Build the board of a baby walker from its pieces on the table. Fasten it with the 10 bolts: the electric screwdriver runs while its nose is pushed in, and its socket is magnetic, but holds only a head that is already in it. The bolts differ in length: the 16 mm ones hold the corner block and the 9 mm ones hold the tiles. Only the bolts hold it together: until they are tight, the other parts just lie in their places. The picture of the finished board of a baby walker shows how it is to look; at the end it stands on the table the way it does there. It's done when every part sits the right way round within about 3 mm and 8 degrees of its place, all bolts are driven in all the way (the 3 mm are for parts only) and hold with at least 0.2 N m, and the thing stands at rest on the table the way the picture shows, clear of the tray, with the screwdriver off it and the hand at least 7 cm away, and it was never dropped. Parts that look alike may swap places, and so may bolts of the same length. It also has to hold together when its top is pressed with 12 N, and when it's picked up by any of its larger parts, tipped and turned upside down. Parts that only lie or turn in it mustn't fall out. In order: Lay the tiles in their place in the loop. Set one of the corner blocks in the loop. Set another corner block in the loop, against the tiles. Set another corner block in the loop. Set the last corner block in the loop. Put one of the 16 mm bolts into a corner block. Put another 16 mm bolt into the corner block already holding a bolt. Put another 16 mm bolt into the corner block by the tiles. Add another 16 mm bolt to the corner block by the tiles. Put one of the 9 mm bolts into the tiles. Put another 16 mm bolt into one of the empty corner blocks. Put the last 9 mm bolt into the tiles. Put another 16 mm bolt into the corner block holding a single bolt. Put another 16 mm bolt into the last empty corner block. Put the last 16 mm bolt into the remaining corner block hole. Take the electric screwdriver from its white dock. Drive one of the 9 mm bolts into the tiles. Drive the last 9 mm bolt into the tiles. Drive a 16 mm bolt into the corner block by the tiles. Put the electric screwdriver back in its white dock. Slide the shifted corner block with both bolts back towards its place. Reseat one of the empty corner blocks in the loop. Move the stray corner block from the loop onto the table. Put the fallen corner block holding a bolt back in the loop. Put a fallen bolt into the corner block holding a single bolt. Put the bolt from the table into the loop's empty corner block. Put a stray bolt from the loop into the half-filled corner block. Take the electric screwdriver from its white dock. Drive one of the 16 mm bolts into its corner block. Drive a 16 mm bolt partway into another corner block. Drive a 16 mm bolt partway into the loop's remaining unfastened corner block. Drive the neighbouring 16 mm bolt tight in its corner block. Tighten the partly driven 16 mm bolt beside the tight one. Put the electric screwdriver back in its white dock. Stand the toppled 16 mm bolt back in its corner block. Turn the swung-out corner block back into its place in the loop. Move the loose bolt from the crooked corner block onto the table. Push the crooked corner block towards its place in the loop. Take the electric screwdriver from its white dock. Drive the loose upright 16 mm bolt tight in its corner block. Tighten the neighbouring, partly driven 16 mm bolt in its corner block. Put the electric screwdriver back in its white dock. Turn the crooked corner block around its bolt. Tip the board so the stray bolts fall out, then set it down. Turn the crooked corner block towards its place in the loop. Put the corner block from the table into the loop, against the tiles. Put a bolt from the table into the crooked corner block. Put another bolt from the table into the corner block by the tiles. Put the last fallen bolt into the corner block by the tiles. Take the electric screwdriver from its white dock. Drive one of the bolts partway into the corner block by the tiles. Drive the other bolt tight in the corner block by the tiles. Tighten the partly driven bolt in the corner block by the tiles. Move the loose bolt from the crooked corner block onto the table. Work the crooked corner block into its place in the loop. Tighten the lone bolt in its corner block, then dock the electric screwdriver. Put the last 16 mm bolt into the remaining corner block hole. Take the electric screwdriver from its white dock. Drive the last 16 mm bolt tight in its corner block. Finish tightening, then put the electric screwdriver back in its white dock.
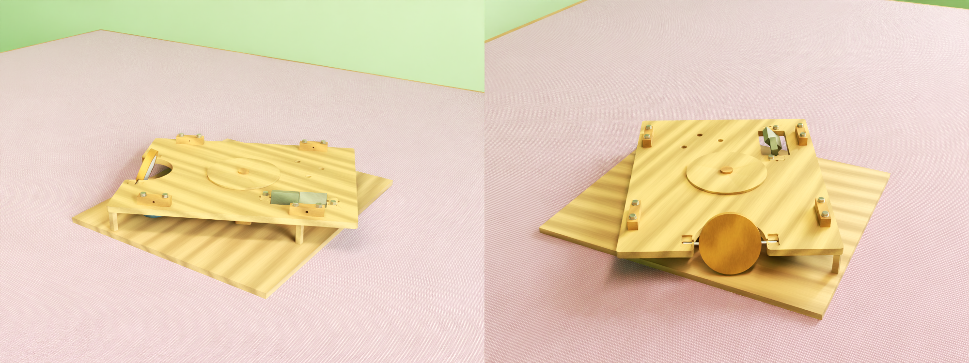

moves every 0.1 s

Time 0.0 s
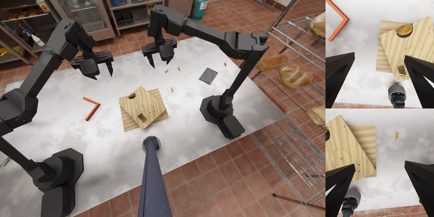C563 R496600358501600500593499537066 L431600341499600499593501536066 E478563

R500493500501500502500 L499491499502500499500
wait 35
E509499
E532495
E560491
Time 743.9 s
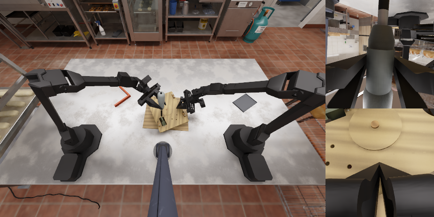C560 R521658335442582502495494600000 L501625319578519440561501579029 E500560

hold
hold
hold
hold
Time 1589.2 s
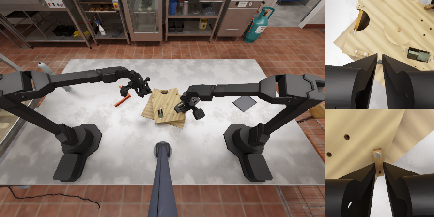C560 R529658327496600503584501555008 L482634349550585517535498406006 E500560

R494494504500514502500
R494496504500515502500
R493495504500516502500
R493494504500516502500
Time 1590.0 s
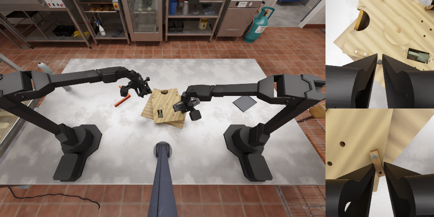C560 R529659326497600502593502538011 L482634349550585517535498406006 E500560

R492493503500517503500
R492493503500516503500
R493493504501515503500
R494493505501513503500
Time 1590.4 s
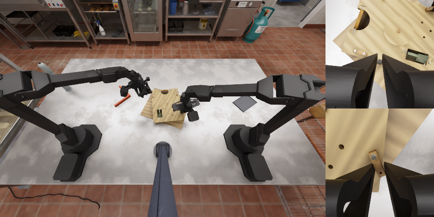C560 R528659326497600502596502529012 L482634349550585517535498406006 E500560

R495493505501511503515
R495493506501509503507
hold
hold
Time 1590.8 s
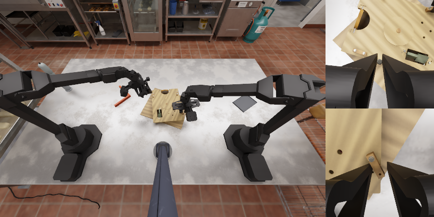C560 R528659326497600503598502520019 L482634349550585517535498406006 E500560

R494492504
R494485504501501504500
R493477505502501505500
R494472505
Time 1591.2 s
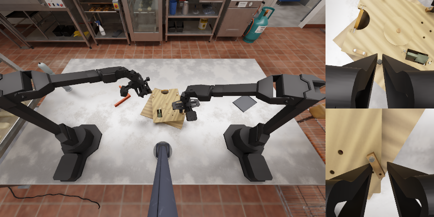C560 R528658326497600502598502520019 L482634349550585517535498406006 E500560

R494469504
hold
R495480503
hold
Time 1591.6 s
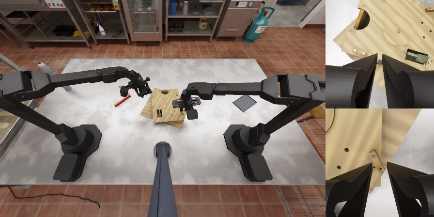C560 R528654327496600503598503520019 L482634349550585517535498406006 E500560

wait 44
R495487503
hold
hold
hold
hold
hold
hold
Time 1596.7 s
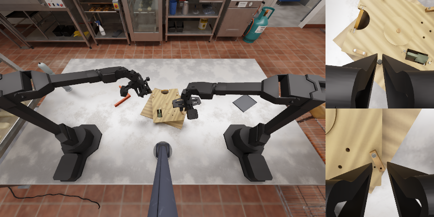C560 R528653327496600503598504520019 L482634349550585517535498406006 E500560

hold
hold
hold
hold
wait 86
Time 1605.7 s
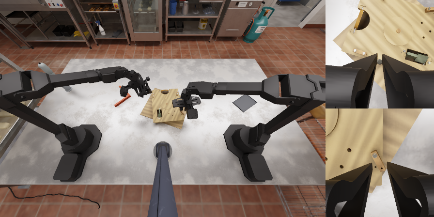C560 R527653327495600503598504520019 L482634349550585517535498406006 E500560

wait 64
R497489502
R496485502501501503500 L499490501502499498500
R495479503502503504500 L495492500502496499500
R494477503502507505500 L488498500502492501500
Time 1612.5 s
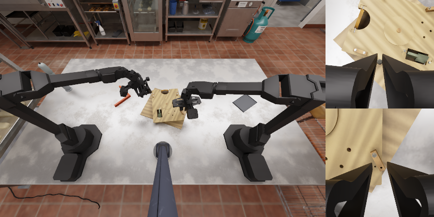C560 R528652327496600503598504519019 L481634349549585517536498407006 E500560

R494476503502510505500 L482501500503489503500
R494479503501512505500 L477505500505486505500
R495481503501512504500 L472507500506484506500
R494483503501512504500 L469508500507483505500
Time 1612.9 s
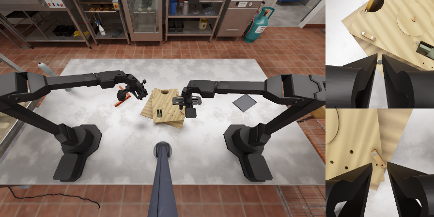C560 R527650327495600503600505506019 L474639349539588526552502414006 E500560

R494484503501512504500 L468508500509483504500
R494485502501513504500 L468506500510483502500
R495486502501513504500 L468504499511484501500
R495491501500512503500 L471501499512486499500
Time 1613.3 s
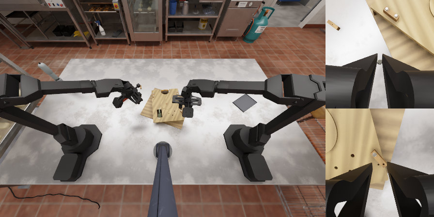C560 R527649327495600503599505491019 L463645348527588539569511428006 E500560

R496495501500511502527 L473500500513488498500
R496497501500511502500 L477499499512490495500
R496497502500512502500 L479499497512492494500
R496497502500512502500 L482498495511493492500
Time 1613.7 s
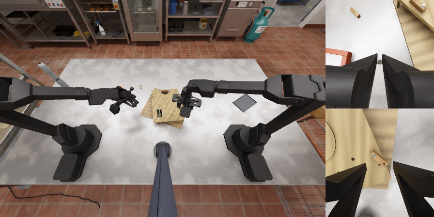C560 R527649327495600503597505478040 L454648348522583552580516442006 E500560

R496497502500512502500 L485498493510495491500
R495496503500512502500 L487498491509497490500
R495496503500512502500 L489499489508498489500
R495495503500511502500 L490500486507499488500
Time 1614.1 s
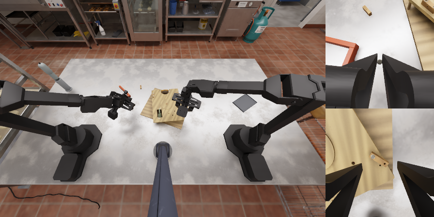C560 R527650327496600503593505465046 L448650345525576561586512450006 E500560

R495494503500511502500 L492502485506500488500
R496494503500511502500 L493504483504502489500
R496495503500512502500 L494508483502503490500
R496495503500512502500 L495512484501504492500
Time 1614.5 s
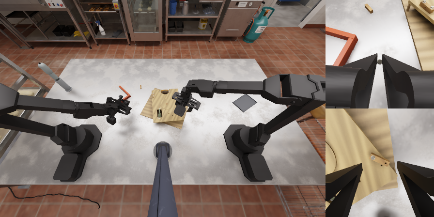C560 R527650327496600503588505453046 L445653340532570564588502453006 E500560

R496495503500511502500 L496516487500503494500
R496495503500511502500 L497517490
R496494503500511502500 L497518493
R495494503500511502500 L498516496
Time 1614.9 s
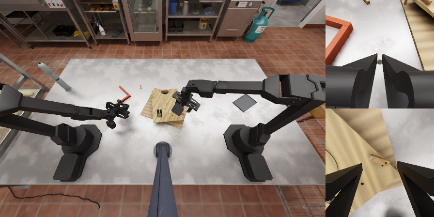C560 R527650327496600503581505442046 L443658336537569563588496452006 E500560

R495494503500511502500 L499513498501502500500
R495494502500510502500 L500511499
R496494502500510502500 L500509500
R496495502500510502500 L500507501501501501500
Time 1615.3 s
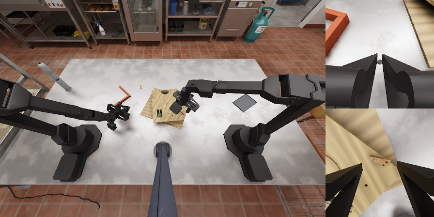C560 R527650327496600503574505433046 L443663336538569562587496451006 E500560

R496495502500510502500 L500506501
R495495502500510503500
R495495502500510503500
R497497501500510502500
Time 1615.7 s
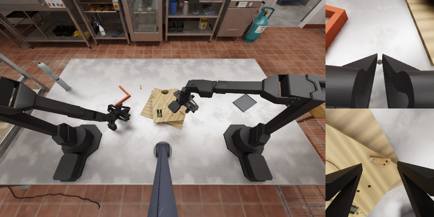C560 R526650327496600503566505425046 L443664336537569562587497451006 E500560

R499500500500509501500 L500499501
R500502500500508501500
R500503500500507501500
R500506501500506501500
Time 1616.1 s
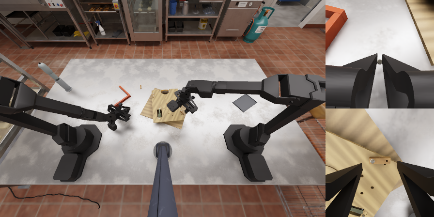C560 R527651327496600503558505419046 L443664336537569562587497451006 E500560

R499507501500505501500
R499506501
hold
hold
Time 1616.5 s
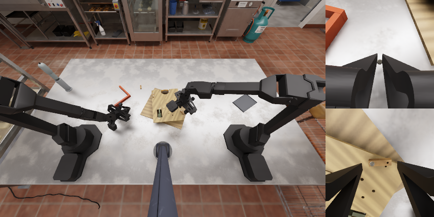C560 R526653327496600503555505417046 L443664336537569562587497451006 E500560

hold
hold
hold
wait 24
L500498501501500500515
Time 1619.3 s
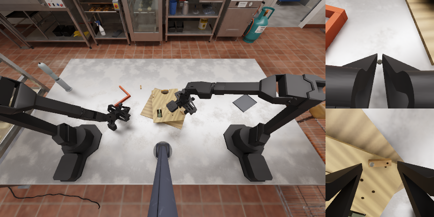C560 R526654327496600503555505417046 L443664336537569562587497451007 E500560

L501498501501500499508
L502496502
L503496502
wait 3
L502493499501500498500
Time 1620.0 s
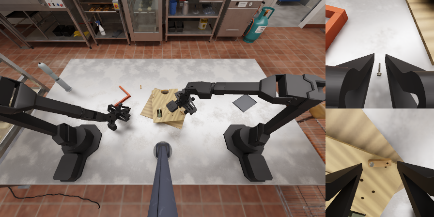C560 R526654327496600503555505417046 L443664336537569562587497451014 E500560

L501490496
L498484491
L494479486
L493473485501500497500
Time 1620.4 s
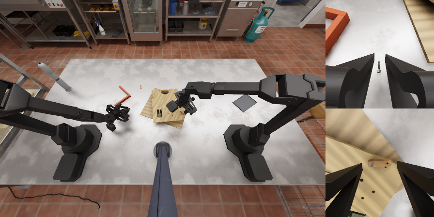C560 R527654327496600503555504417046 L442661334537568563587498450014 E500560

R499498501 L496467487500500496500
L498462490
L500460493499500496486
L504457497499499496500
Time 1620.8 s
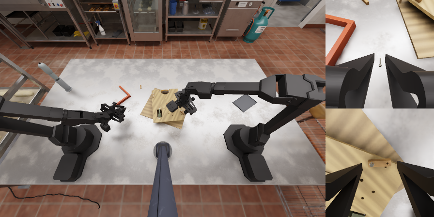C560 R527654327496600503555504417046 L440652330539568563586499448011 E500560

L509454502499497497500
L518458511499496501500
L531464522497496507500
L542473532495497511500
